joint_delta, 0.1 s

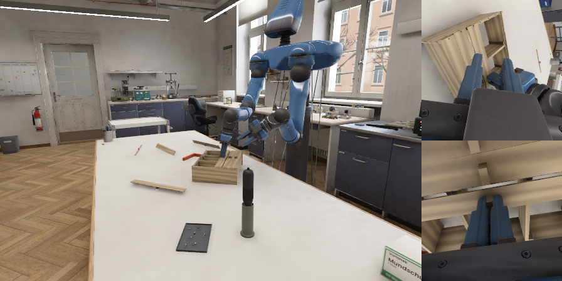R joints -44 49 47 -12 -93 77, 568 183 107, 17 -12 -98, 57 82 0, 7. L joints 37 11 114 51 -94 14, 546 354 217, 71 -43 -56, 21 -63 75, 26. Torso joints 637. Base. Camera 1129 1381 501, -37 -90 -23, -92 38 -2

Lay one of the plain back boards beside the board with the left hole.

R500502488500510502493 L500500499500500500500 B500500500
